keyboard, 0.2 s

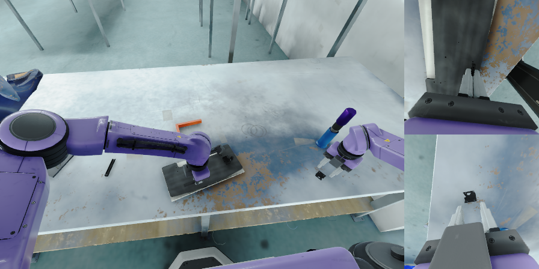R 497 641 331, 0 100 0, -60 0 80, 39. L -15 624 280, 0 100 -1, 38 -1 -92, 6. Base. Camera 677, 0 78 62, 100 0 0

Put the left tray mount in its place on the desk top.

L> f5 x6
